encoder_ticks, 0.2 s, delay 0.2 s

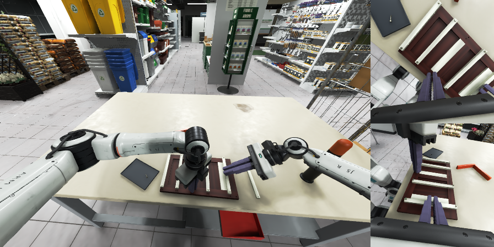R joints 53 56 -68 91 -63 58 -74, 466 -152 38, 2 75 -66, 100 -2 1, 7. L joints 72 13 -86 98 -107 93 135, 389 -7 33, -1 0 -100, 77 -64 -1, 6. Torso joints 309. Base. Head 4 38. Camera 155 6 531, 79 6 -61, 7 -100 0
2646,2690,1272,3086,1331,2707,1203,7,2871,2191,1074,3164,833,3107,3578,6,309,0,0,2048,2094,2480

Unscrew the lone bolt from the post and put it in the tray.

2645,2688,1266,3083,1323,2707,1207,9,2871,2190,1074,3163,833,3107,3577,0,309,0,0,2048,2093,2480
